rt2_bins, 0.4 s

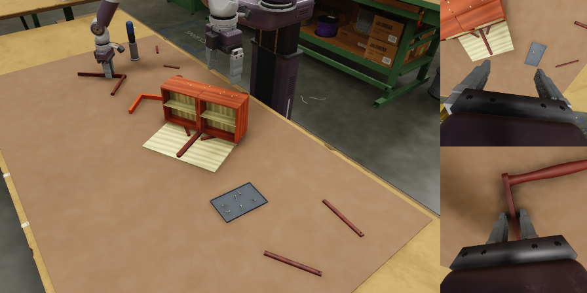R 491 -432 19, -1 1 -100, 68 74 0, 28. L 431 377 353, 0 0 -100, 0 100 0, 94. Base. Camera 943 1058 802, -45 -62 -64, -81 59 0

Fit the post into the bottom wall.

0 128 128 127 127 127 128 255 128 128 128 128 128 128 0 128 128 128
